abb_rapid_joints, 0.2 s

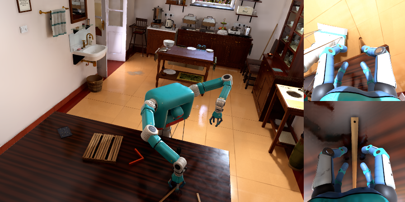R joints 76 57 -90 61 101 -69 55, 572 -407 782, 0 1 -100, 80 -60 0, 50, tips 0 -32 123, 32 0 123, 0 31 123, -31 0 124. L joints 112 79 -107 132 -78 67 123, 351 269 929, 1 0 -100, 56 83 0, 50, tips 0 32 124, 32 0 123, 0 -32 123, -32 0 123. Torso joints 382. Base. Camera 1258 -1312 2069, -65 58 -49, 62 78 8
T_ROB_R: MoveAbsJ [76.3,56.6,-89.7,60.6,100.9,-69.1,54.5], vmax, fine, tool0;
T_ROB_R: g_MoveTo 49.7;
T_ROB_R: Set_thumb [0.0,-31.7,123.3];
T_ROB_R: Set_index [31.7,0.0,123.4];
T_ROB_R: Set_middle [0.0,31.4,123.4];
T_ROB_R: Set_ring [-31.5,0.0,123.6];
T_ROB_L: MoveAbsJ [111.6,78.7,-107.4,131.8,-77.6,67.4,123.5], vmax, fine, tool0;
T_ROB_L: g_MoveTo 50.1;
T_ROB_L: Set_thumb [0.0,31.7,123.7];
T_ROB_L: Set_index [31.7,0.0,123.2];
T_ROB_L: Set_middle [0.0,-31.8,123.1];
T_ROB_L: Set_ring [-31.6,0.0,123.5];
Set_torso [382.2];
Set_base [0.0,0.0,0.0];

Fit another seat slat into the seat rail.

T_ROB_R: MoveAbsJ [75.5,56.0,-89.6,60.0,100.6,-68.3,54.3], vmax, fine, tool0;
T_ROB_R: g_MoveTo 49.8;
T_ROB_R: Set_thumb [0.0,-31.8,123.3];
T_ROB_R: Set_index [31.3,0.0,123.3];
T_ROB_R: Set_middle [0.0,31.5,123.3];
T_ROB_R: Set_ring [-31.6,0.0,123.5];
T_ROB_L: g_MoveTo 50.7;
T_ROB_L: Set_thumb [0.0,31.8,123.7];
T_ROB_L: Set_index [31.7,0.0,123.1];
T_ROB_L: Set_middle [0.0,-31.9,123.1];
T_ROB_L: Set_ring [-31.7,0.0,123.4];
Set_base [0.3,0.0,0.0];
